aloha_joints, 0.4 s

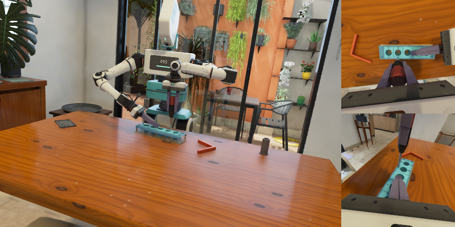R joints 58 34 -91 97 -61 34 -72, 370 79 66, -15 86 -49, 99 17 1, 0. L joints 85 45 -82 125 -90 96 80, 353 161 174, -2 1 -100, 2 -100 -1, 34. Torso joints 357. Base. Camera 1725 634 500, -92 -32 -23, -35 93 10
[1.485, 0.793, -1.436, 2.174, -1.565, 1.676, 1.403, 0.27, 1.014, 0.596, -1.585, 1.685, -1.058, 0.595, -1.254, 0.00, 0.357, 0.000, 0.000, 0.000]

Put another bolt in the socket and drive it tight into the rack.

[1.476, 0.798, -1.441, 2.180, -1.579, 1.666, 1.403, 0.00, 1.015, 0.592, -1.590, 1.679, -1.062, 0.596, -1.250, 0.04, 0.357, 0.000, 0.000, 0.000]
